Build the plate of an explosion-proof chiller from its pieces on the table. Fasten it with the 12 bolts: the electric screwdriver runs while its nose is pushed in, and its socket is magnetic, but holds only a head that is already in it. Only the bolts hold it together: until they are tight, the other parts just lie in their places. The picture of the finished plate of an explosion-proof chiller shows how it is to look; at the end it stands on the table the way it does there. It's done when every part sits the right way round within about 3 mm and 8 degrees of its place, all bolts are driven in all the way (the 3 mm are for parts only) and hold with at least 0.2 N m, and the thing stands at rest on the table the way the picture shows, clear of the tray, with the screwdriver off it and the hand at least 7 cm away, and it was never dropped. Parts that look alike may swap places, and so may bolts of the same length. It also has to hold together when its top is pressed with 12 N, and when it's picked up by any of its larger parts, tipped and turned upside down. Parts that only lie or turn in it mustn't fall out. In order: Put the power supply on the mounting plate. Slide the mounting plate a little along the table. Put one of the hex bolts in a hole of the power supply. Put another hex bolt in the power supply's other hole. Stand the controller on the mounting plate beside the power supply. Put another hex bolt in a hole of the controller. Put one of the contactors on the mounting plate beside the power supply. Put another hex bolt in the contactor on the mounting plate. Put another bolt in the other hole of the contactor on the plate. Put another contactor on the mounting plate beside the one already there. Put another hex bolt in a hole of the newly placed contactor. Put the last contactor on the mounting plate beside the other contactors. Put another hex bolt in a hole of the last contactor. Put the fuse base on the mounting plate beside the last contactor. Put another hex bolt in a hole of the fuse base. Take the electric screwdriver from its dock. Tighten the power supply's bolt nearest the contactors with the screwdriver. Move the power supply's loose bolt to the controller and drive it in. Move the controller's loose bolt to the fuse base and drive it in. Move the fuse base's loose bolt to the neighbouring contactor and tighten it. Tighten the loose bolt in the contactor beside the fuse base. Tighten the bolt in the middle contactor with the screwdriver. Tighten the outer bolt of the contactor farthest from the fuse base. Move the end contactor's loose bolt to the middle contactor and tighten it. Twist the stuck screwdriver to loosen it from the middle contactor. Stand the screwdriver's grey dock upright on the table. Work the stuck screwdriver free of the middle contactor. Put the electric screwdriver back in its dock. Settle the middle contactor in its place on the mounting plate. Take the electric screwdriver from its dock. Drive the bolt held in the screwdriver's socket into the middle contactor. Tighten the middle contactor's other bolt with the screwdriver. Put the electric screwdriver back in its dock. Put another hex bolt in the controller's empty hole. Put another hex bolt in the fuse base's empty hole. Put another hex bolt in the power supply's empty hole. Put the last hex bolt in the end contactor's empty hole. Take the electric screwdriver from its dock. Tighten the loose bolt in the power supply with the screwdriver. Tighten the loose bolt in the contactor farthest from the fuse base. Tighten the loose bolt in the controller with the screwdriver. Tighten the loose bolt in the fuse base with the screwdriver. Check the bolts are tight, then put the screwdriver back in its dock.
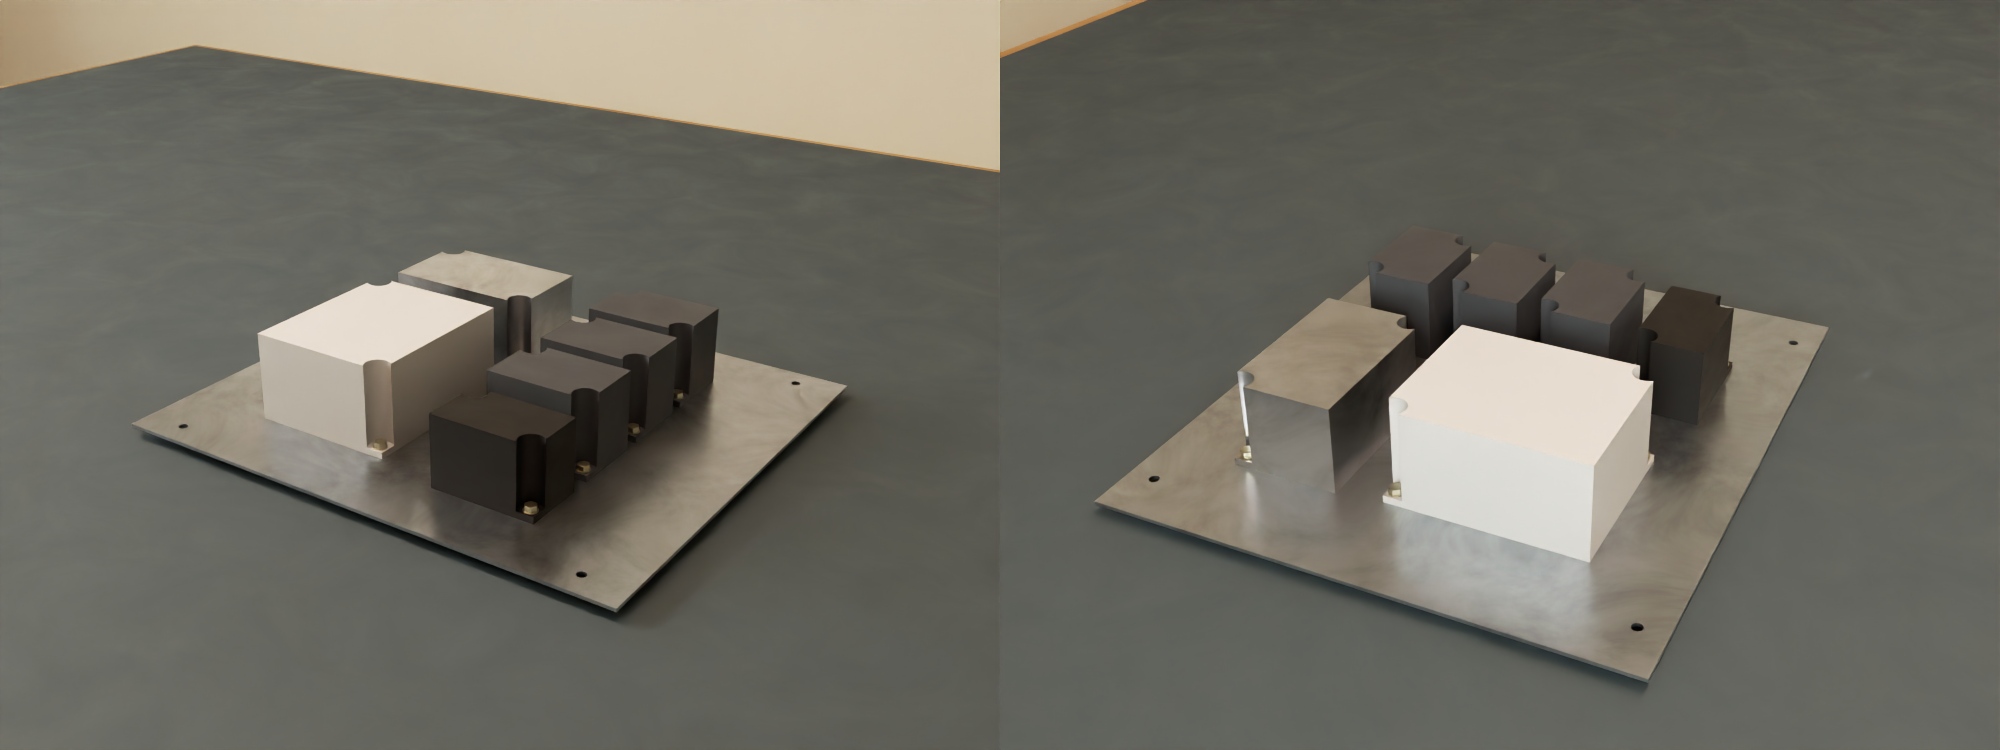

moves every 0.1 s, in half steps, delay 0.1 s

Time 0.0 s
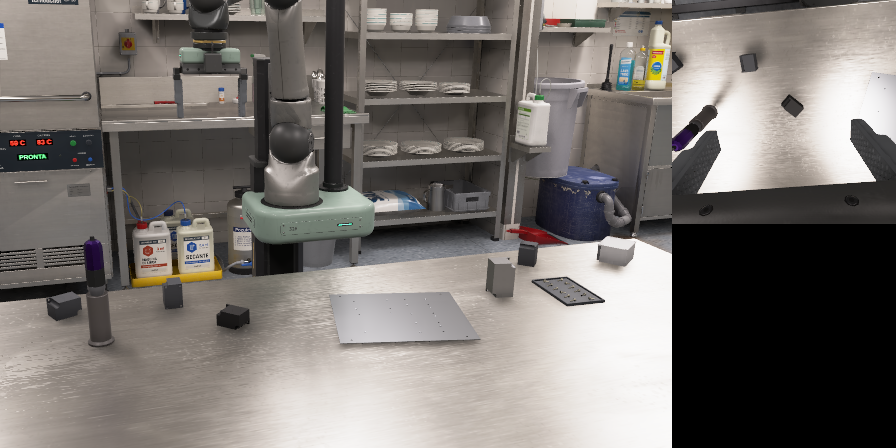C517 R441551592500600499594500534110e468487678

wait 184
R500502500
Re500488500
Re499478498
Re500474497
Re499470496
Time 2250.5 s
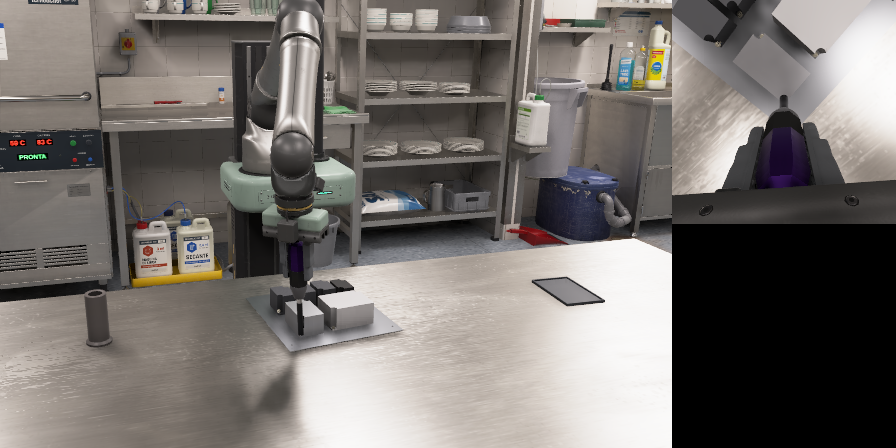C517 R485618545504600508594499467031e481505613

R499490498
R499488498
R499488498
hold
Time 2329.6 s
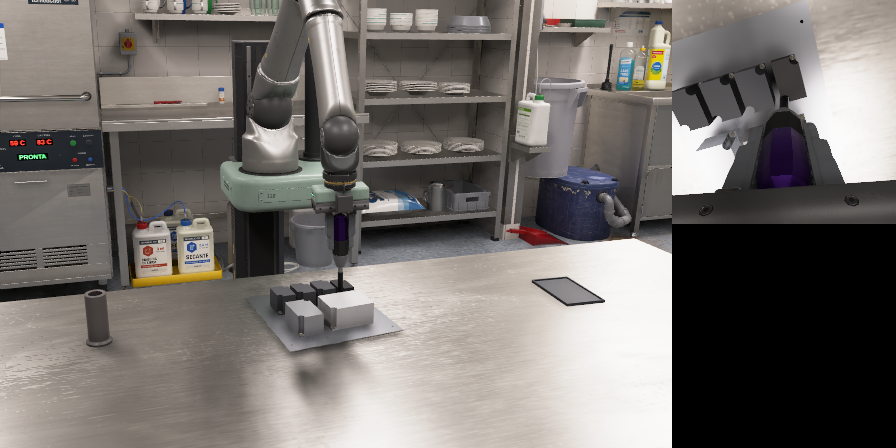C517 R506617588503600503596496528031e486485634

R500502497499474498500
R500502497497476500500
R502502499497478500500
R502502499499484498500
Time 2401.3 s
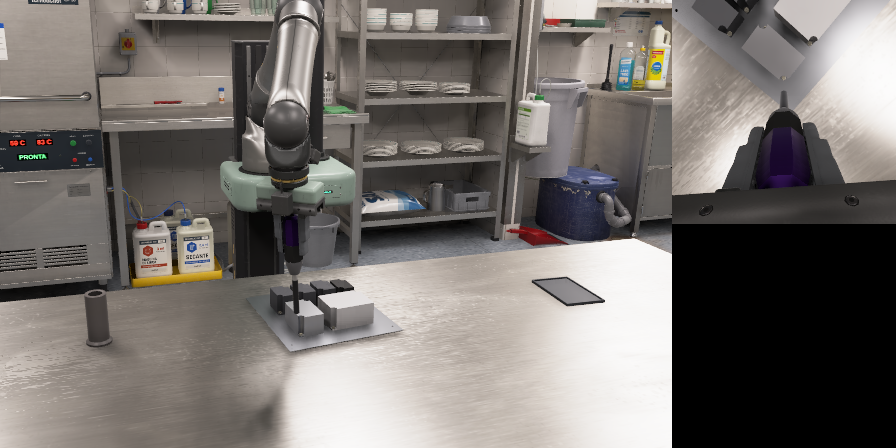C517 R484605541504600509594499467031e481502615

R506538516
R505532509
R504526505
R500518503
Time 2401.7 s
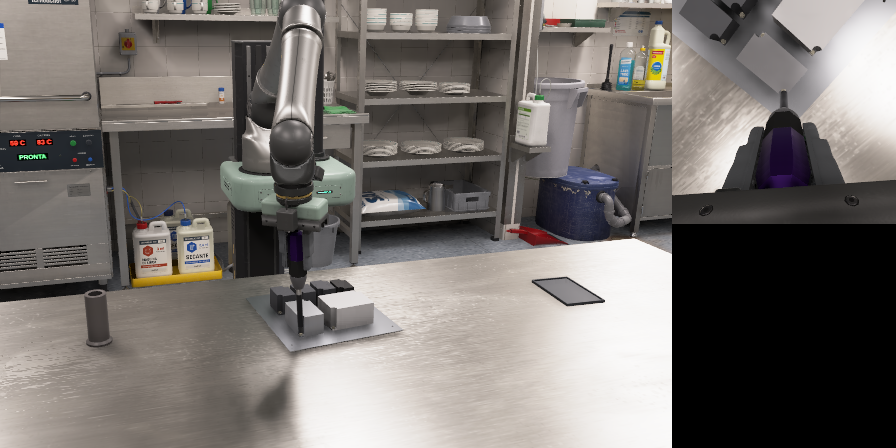C517 R485614545504600508594499467031e483503614

R500510503
R500506500
R500504500
R500502500500496500500
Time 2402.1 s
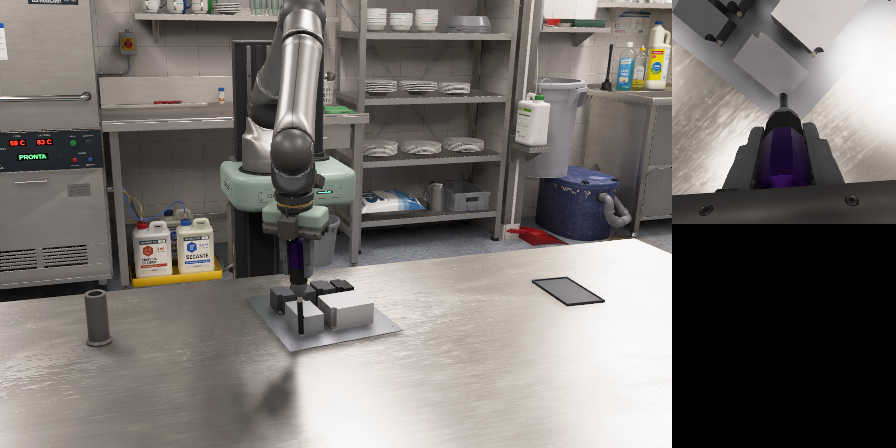C517 R485617545504600508594499467031e483504613

R499502498500488500500
R499502498499482498500
R502502499497476497500
R503502500497474497500
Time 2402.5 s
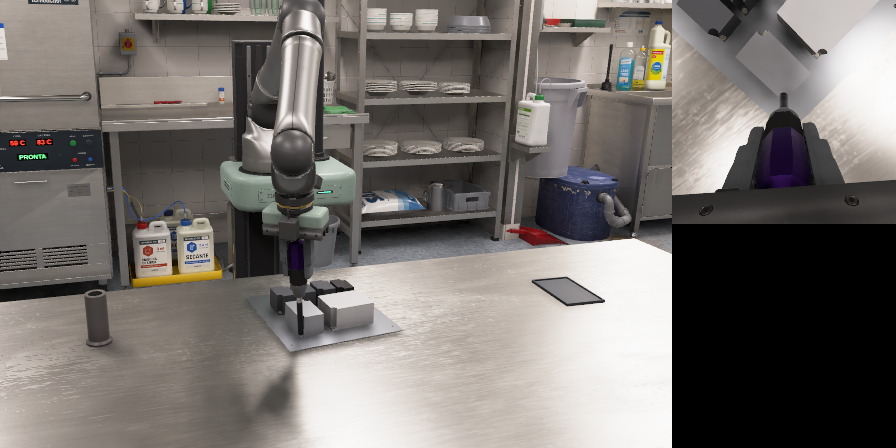C517 R485617545504600508597498475031e482505613

R503502500497474497500
R503502503497474497500
R503502503499474496500
R501502502499474496500
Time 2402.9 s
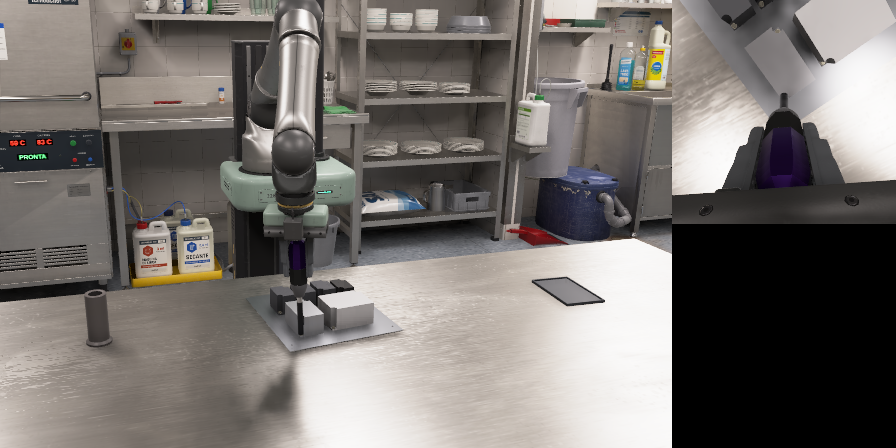C517 R486617546504600508600497495031e480504613

R500502503499474496500
R498502501499474496500
R497502500500474497500
R499502498500474497500
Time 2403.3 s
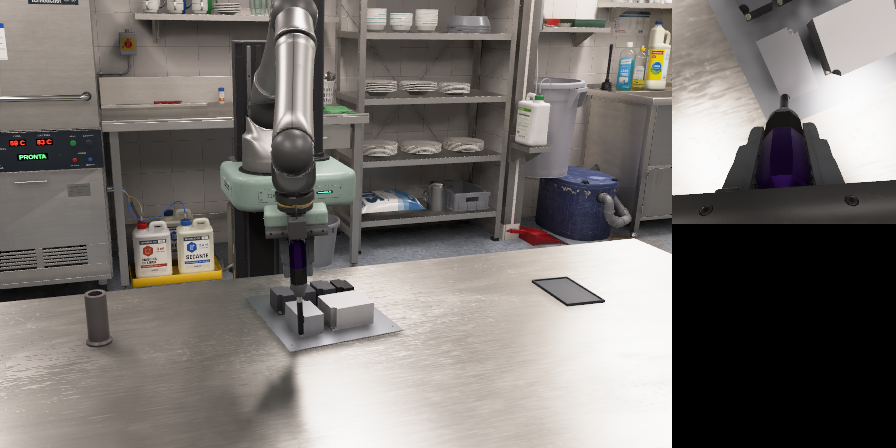C517 R486617546505600508599494515031e478503613

R499502498499474498500
R500502497499476498500
R500502497497476497500
R500502497497476497500
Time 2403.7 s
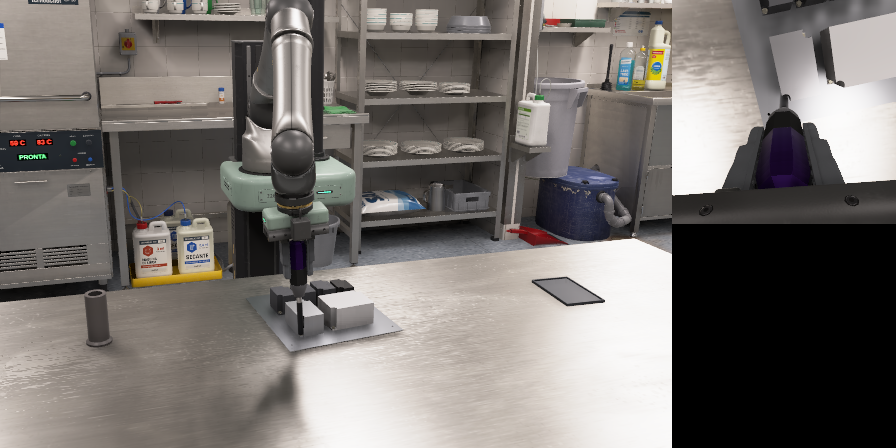C517 R486617547505599509593492536031e475504612

R503502497496478498500
R503502497496484498500e504500502
R502500499496492498500
R500500500497496500500
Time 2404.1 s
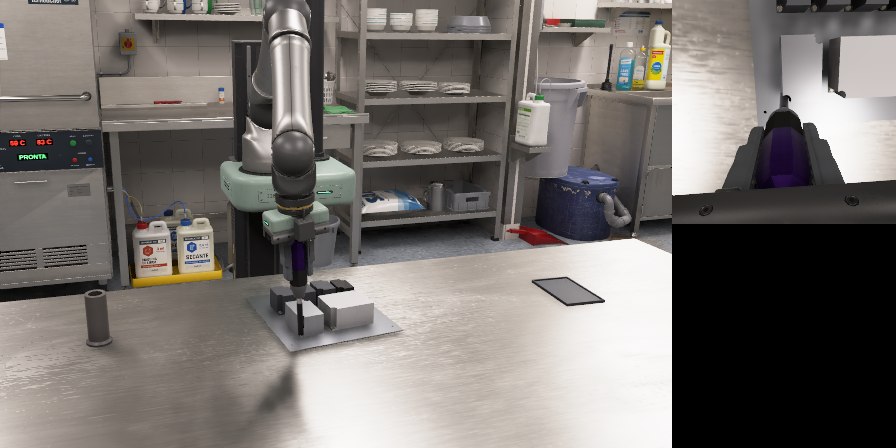C517 R486617547505599510587491549031e475504612

hold
R499502498499500498500
hold
hold
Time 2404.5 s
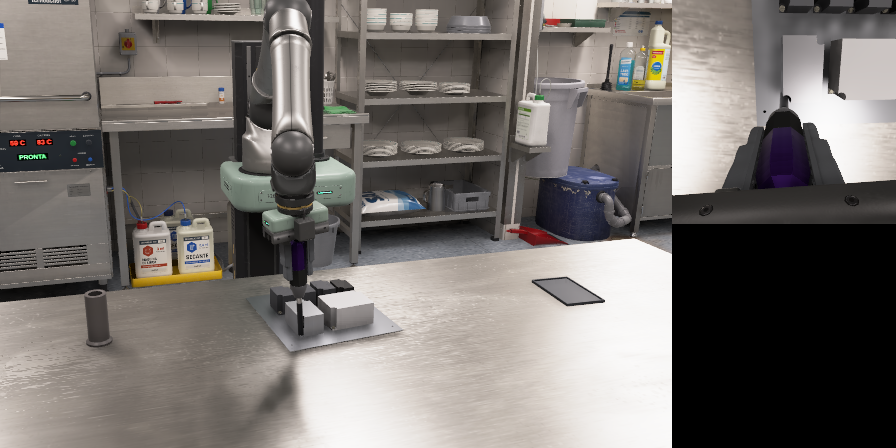C517 R486617547505599509586491551031e475504612

hold
hold
hold
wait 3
R502502499498506501500
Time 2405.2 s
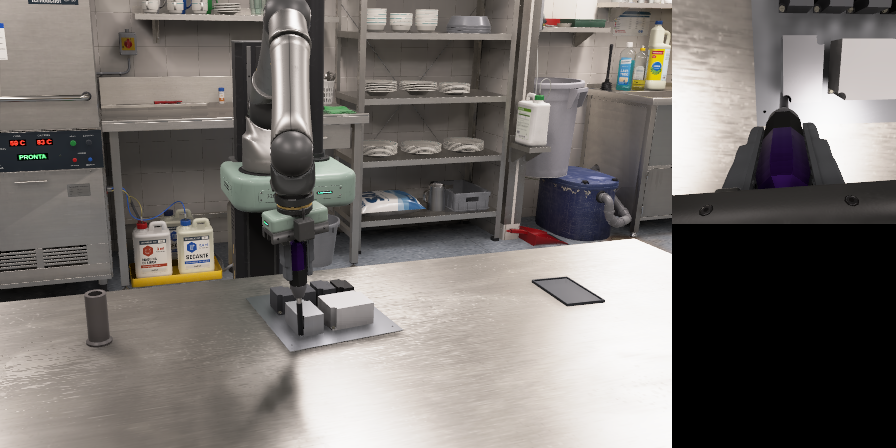C517 R486617547505599509586491551031e475504612

R502502499498514501500
R502504499500528503500
R502504499500540503500
R502506499501546504500
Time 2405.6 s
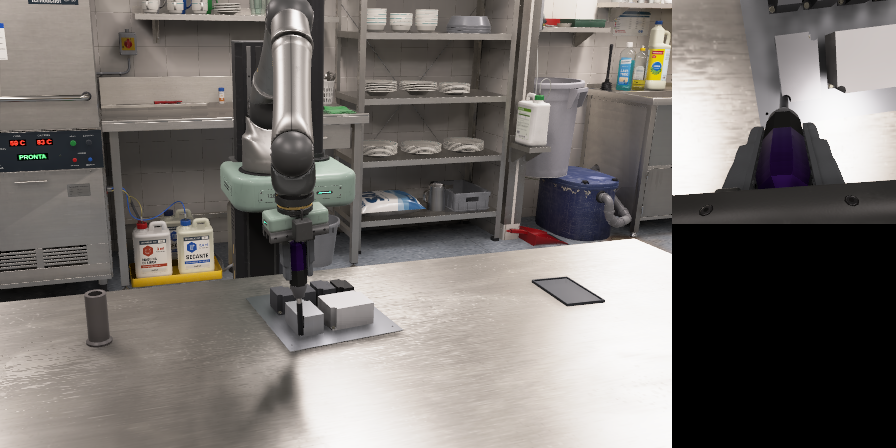C517 R486618547505599509593492536031e476504612

R500506500501546504500
R501506502498538504500
R501504502500530503500
R502506499500526503500
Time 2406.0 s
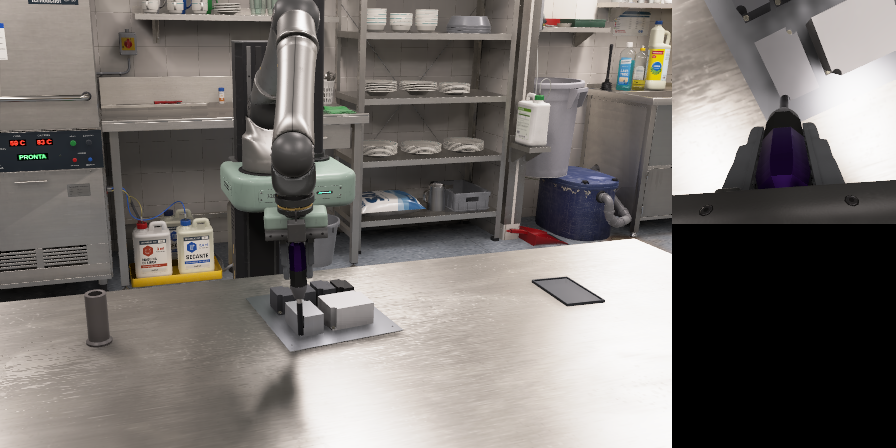C517 R486618546504600508600495508031e479504613

R500508500500524503500
R500506500498522501500
R500506500500524500500
R500508500500522503500
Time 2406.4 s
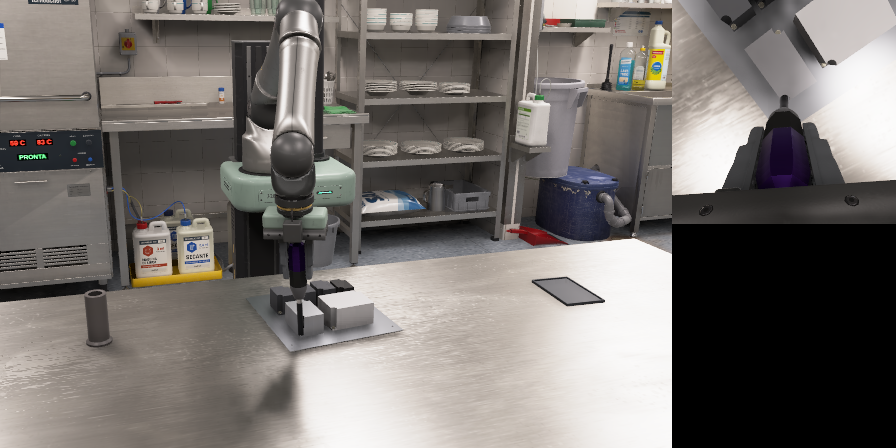C517 R486618546504600508599496490031e481505613

R503508500500520503500
R500508500500520503500
R500508500501520502500
R500508500501518502500
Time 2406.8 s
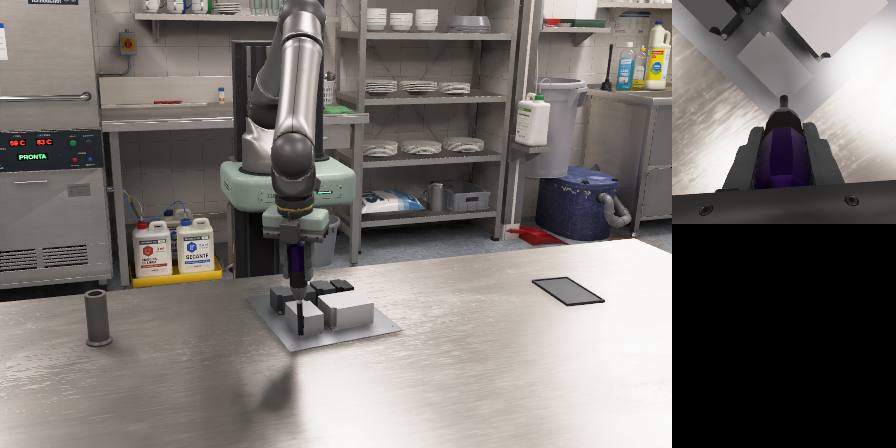C517 R485619546504600508597498475031e483505613

R501508502498514501500
R501508502498508501500
hold
hold
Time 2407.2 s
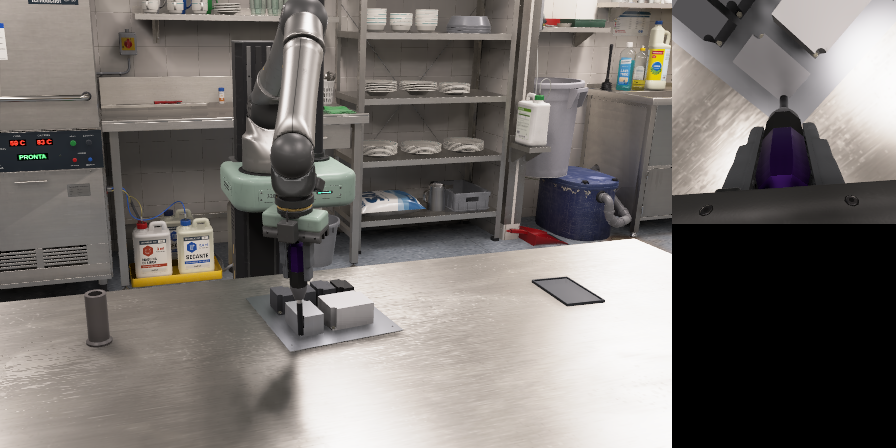C517 R485619546504600508594499467031e484505613

hold
hold
hold
hold
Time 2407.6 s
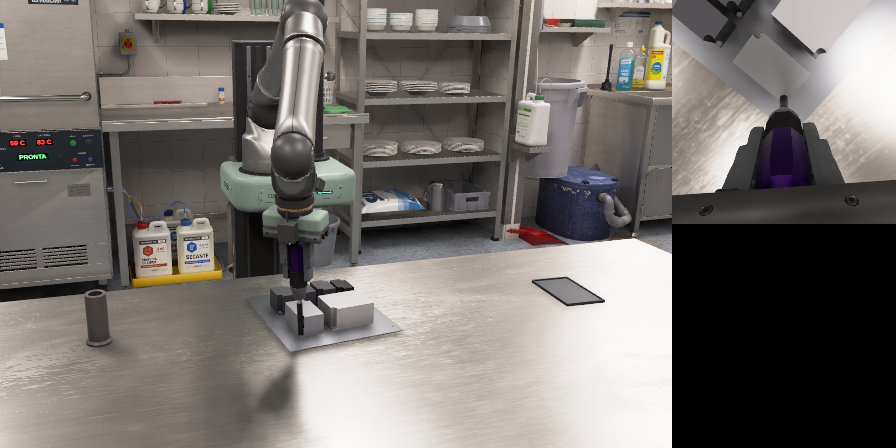C517 R485619546504600508594499467031e484505613

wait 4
R500506500
R500502500
R502496499
R500492497
R500490497
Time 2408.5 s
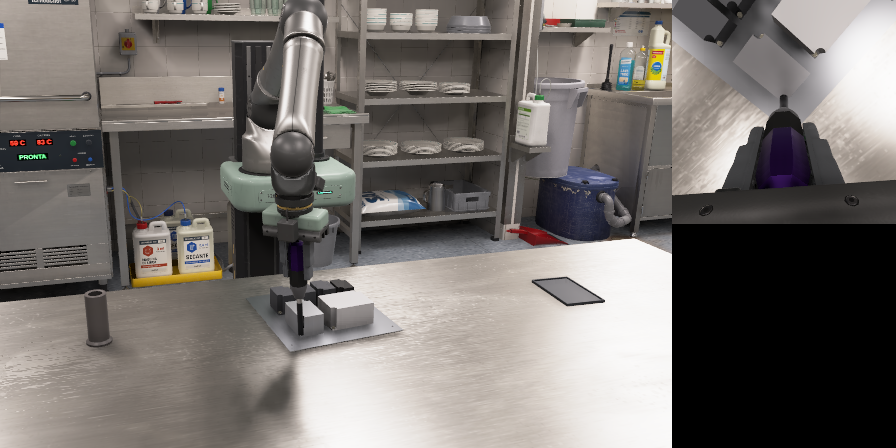C517 R485618545504600508594499467031e483505613

R500488497
R500488497
hold
hold
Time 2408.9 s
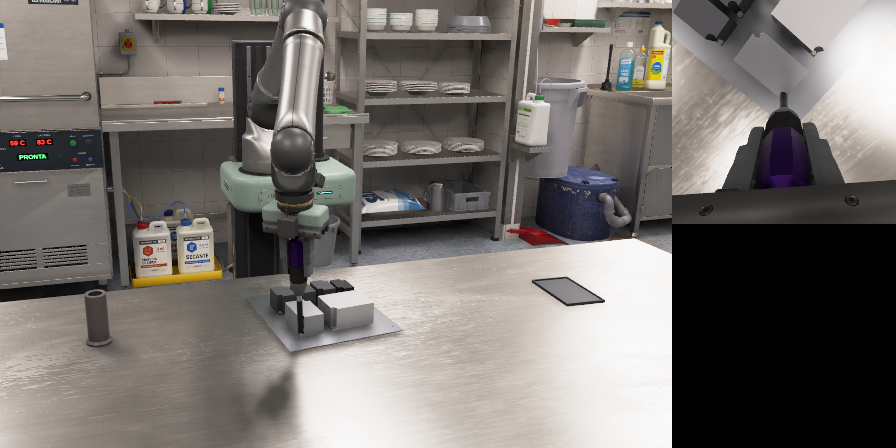C517 R485616545504600508594499467031e483504614

hold
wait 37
R500490500
R499480498
R497466497
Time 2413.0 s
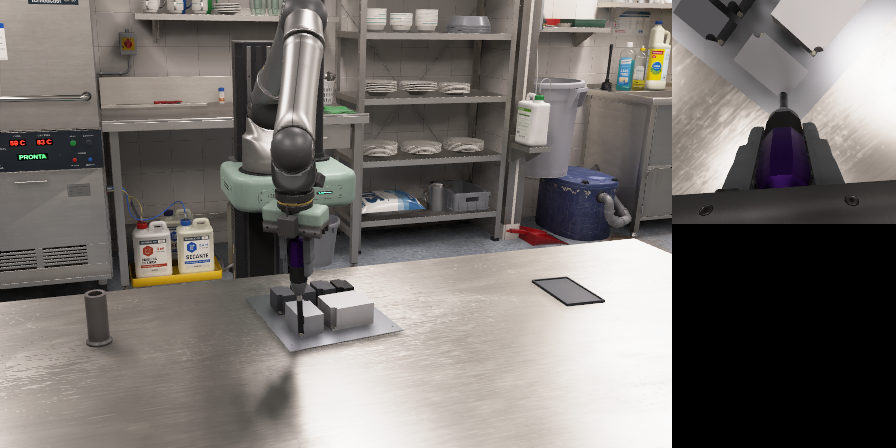C517 R485616545504600508594499467031e483504614

R495452494
R485450492
R469456495
R446464495
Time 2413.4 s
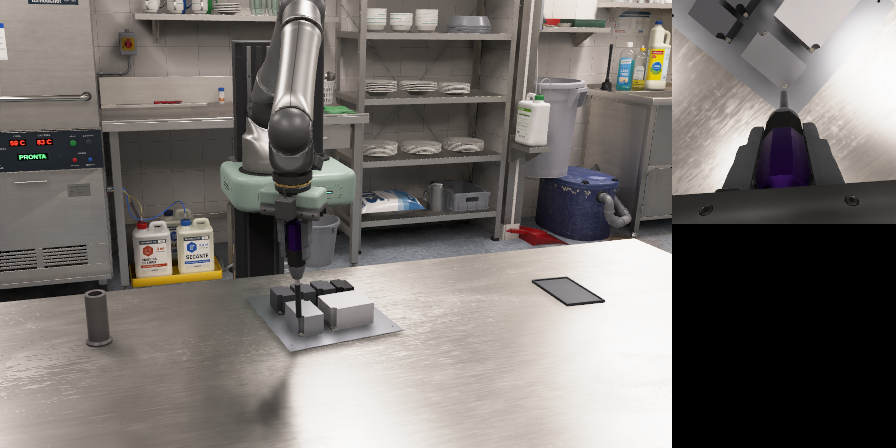C517 R484607544504600508594499467031e482500616

R424470496498500501500
R411480500496500501500
R405486502496500501500
R399488501
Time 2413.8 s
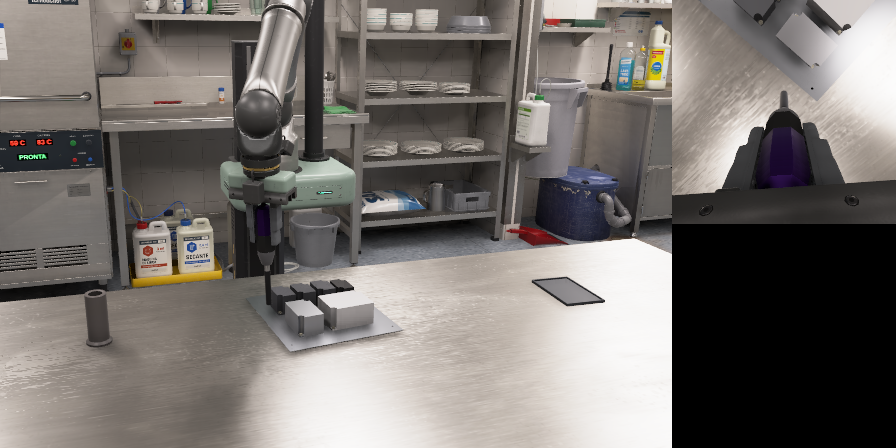C517 R466600543503600506594499467031e472496618

R397486498497500503500
R399484499
R401484500496500501500
R398488500
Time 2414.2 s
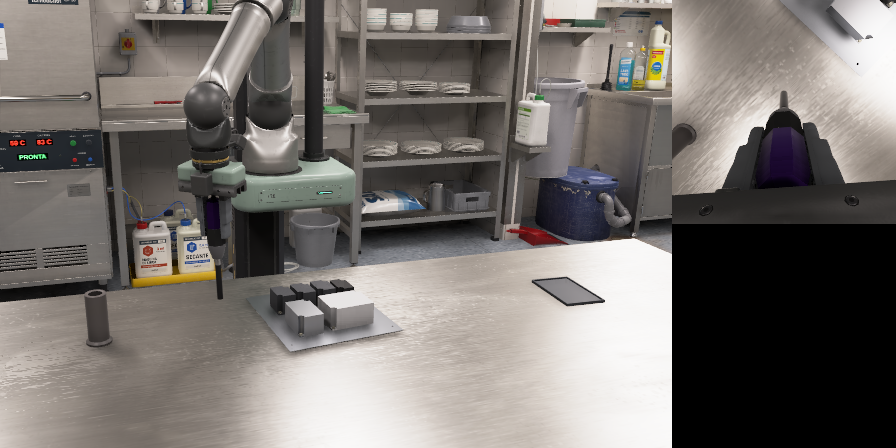C517 R446598544502600504594499467031e464495618

R399488501497500503500
R402486502497500503500
R400484503496500501500e459506495
R399484504
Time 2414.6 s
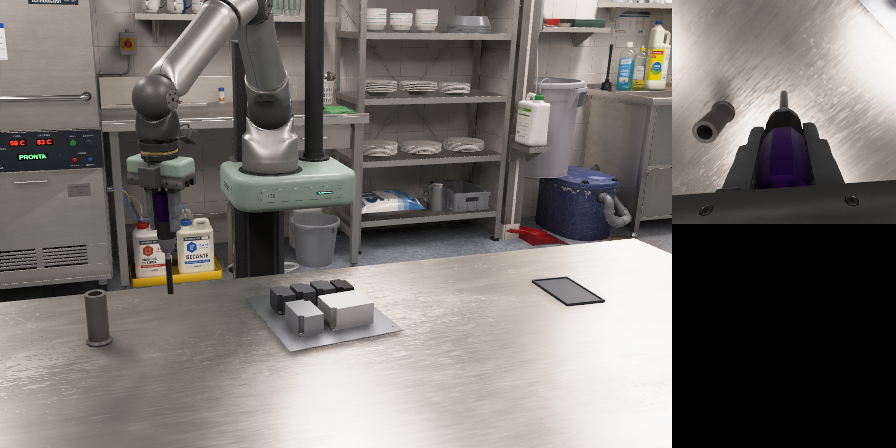C517 R423595544501600502594500467031e454495617

R402486502497500503500
R408490499497500503500
R418490499
R438490500498500501500
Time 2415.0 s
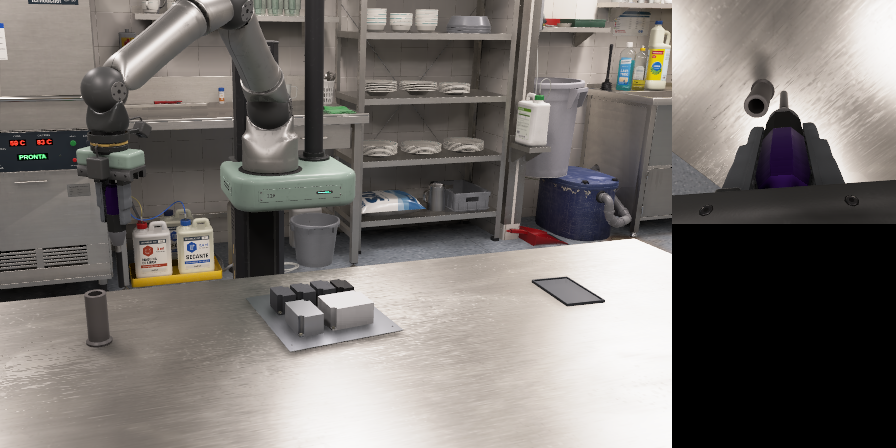C517 R401592544500600499594500467031e444498616

R462492501
R482494500498500501500
hold
hold
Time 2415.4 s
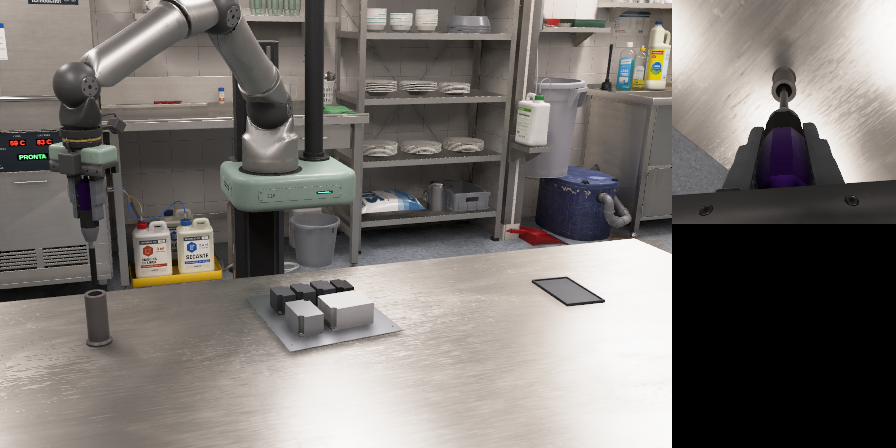C517 R391591544500600498594500467031e438501615

hold
hold
hold
R500498500
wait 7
R500502500
R500508500
R500520500
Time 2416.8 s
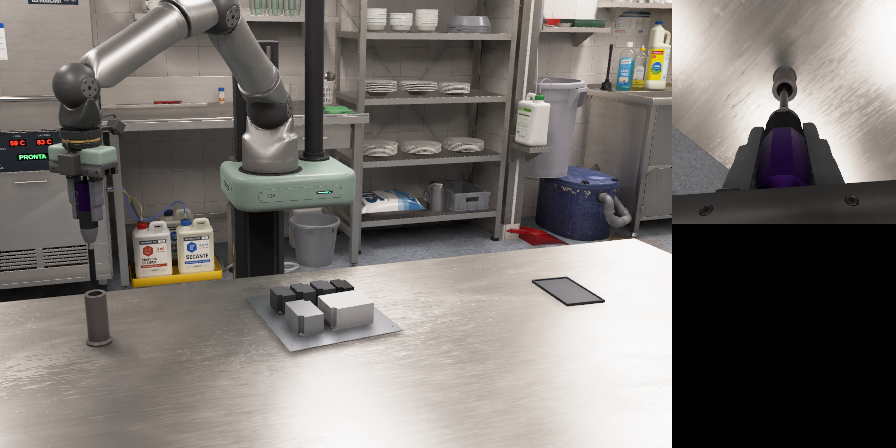C517 R391591544500600498594500467031e438501615

R502530499
R500542497
R499548498
R500554500
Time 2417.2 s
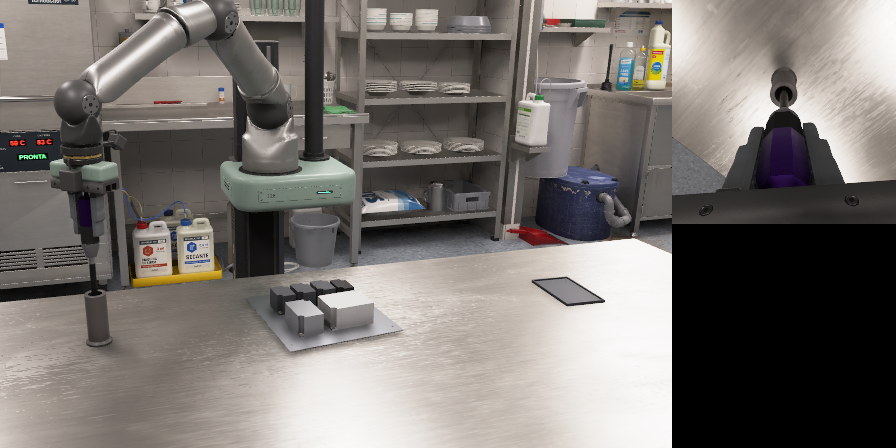C517 R391600544500600498594500467031e438503613

R501556502
R501556502
R502550499
R502538499
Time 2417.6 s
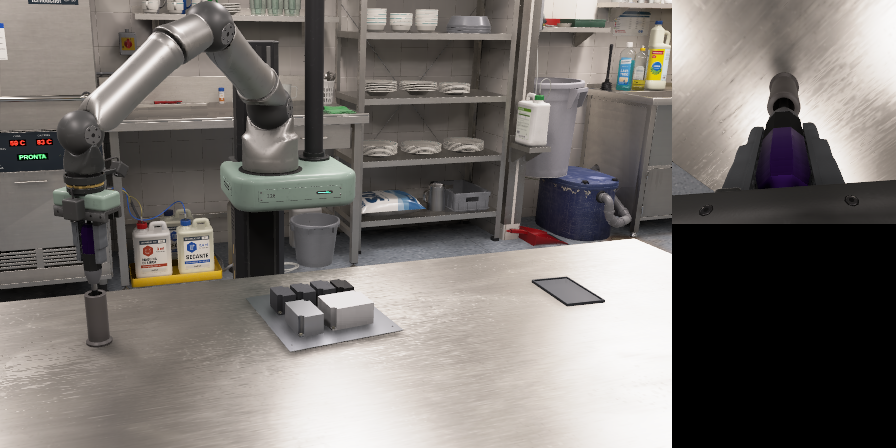C517 R391612544500600498594500467031e436509610

R500524500
R501516502
R500510500
R500506500
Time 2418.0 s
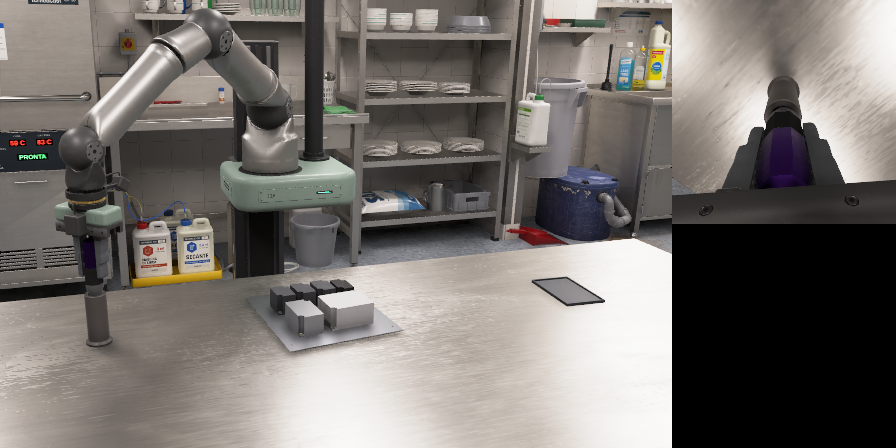C517 R392618544500600499594500467031e435512608

R502506499499500498500
hold
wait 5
R503504497499500498515
hold
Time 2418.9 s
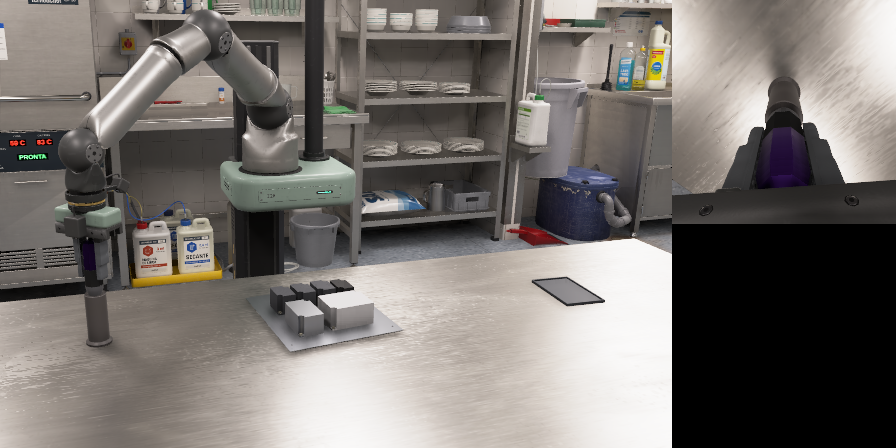C517 R391619544500600498594500467031e435513608

hold
R498500501
hold
R500494500
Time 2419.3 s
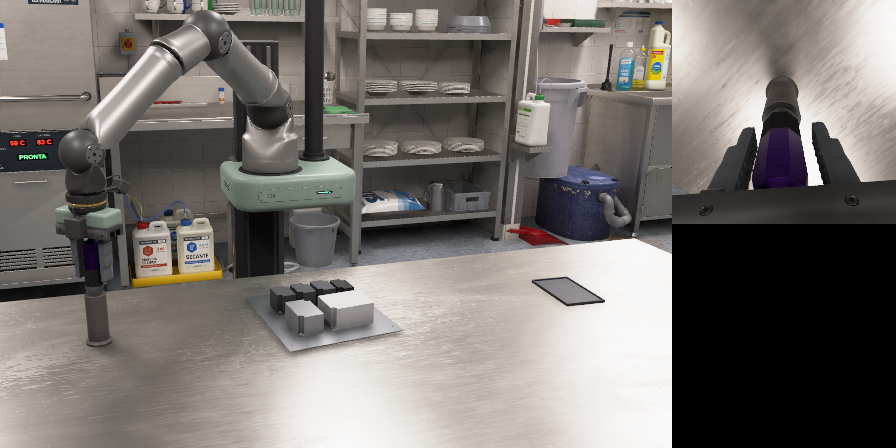C517 R392619544500600498594499467046e435513608

R500482500
R500464500
R501448502
R500434503
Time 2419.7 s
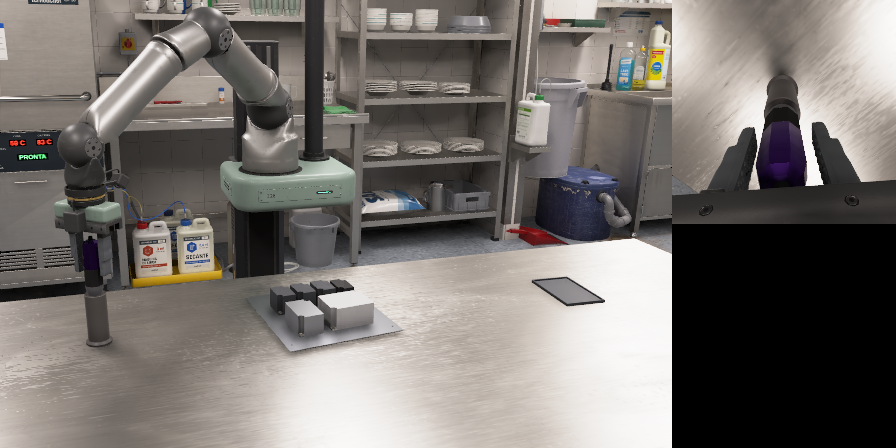C517 R392615544500600498594499467046e435511609

R498424501
R500428500
R500438500
R500454500
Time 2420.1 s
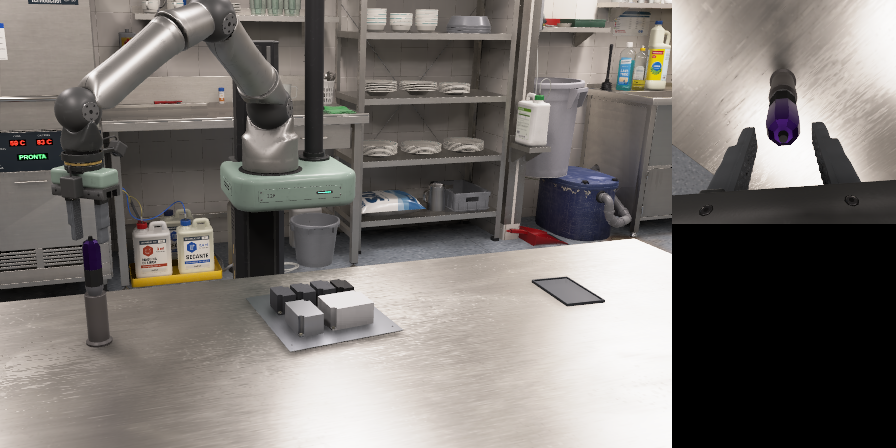C517 R392599544500600498594499467046e437503614

R500470500
R500486500
hold
R500500500
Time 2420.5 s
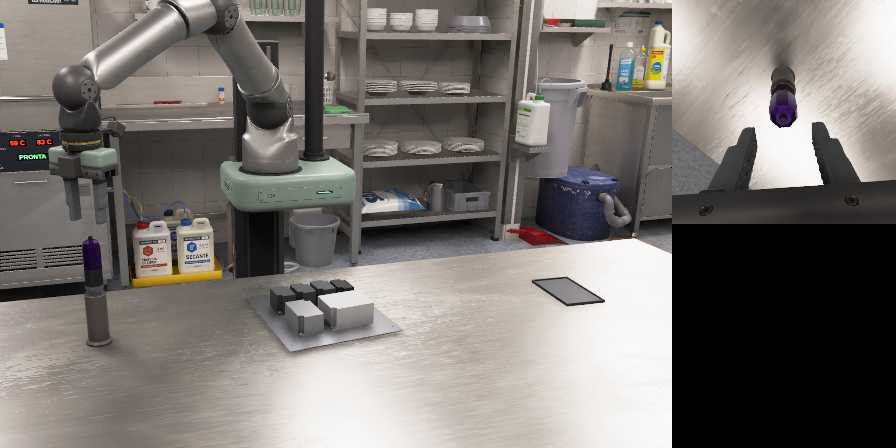C517 R392592544500600498594499467046e437501616

hold
hold
hold
hold
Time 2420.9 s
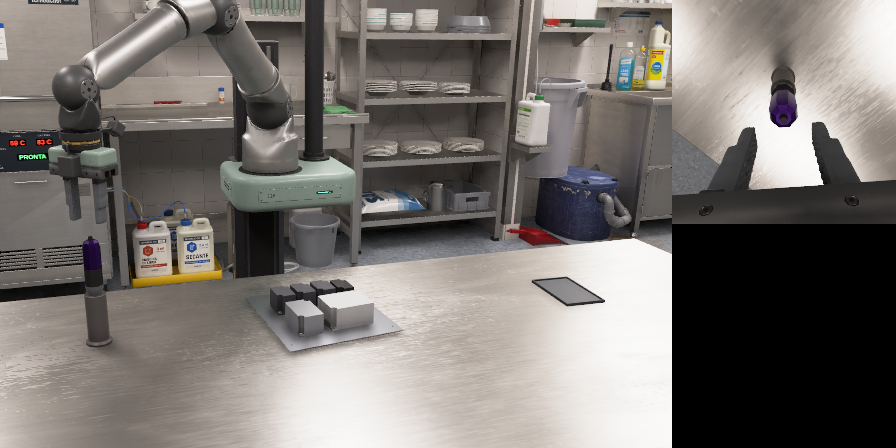C517 R391592544500600498594499467046e437501615

hold
hold
hold
hold
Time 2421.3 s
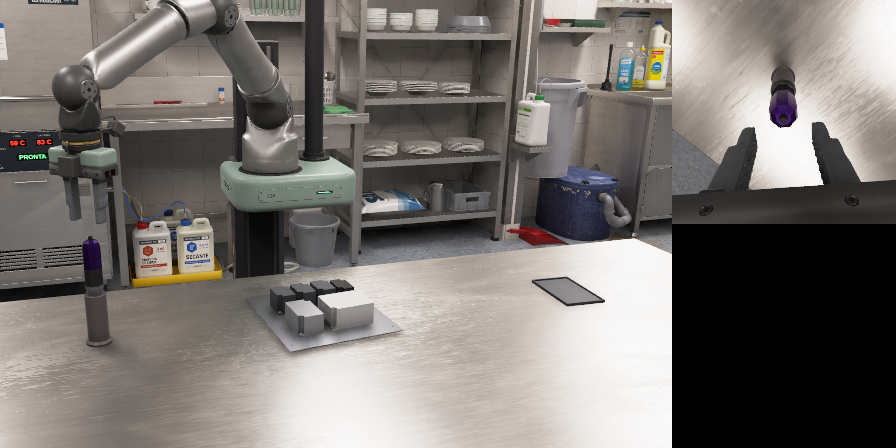C517 R391592544500600498594499467046e437501615

done
